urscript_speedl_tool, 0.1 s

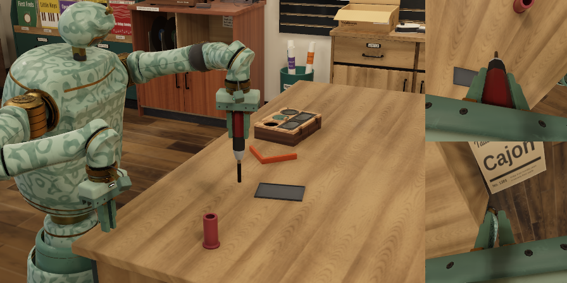R -260 676 1183, 0 100 0, -56 0 -83, 9. L 51 588 1502, 0 100 1, -97 0 24, 31. Base. Camera 855, -1 38 93, 100 3 0

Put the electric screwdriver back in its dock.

speedl(in_tool([0.000, 0.000, 0.000, 0.00, 0.00, 0.00]), a=5) # right
rq_move(233) # right
speedl(in_tool([0.000, 0.000, 0.000, 0.00, 0.00, 0.00]), a=5) # left
rq_move(213) # left
set_base([-0.037, -0.179, -0.15])
